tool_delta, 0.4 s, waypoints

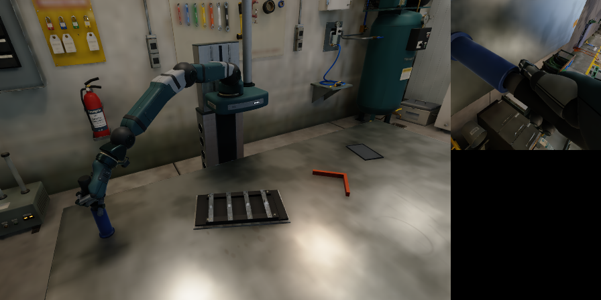R -476 454 569, -86 46 -23, 39 28 -88, 0, tips 67 95 78, 21 35 79, 5 35 75. Base. Camera 600, -2 47 88, 100 5 0

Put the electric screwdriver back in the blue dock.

R500500499500500500500t497501502i502546526m500548536 B500500500
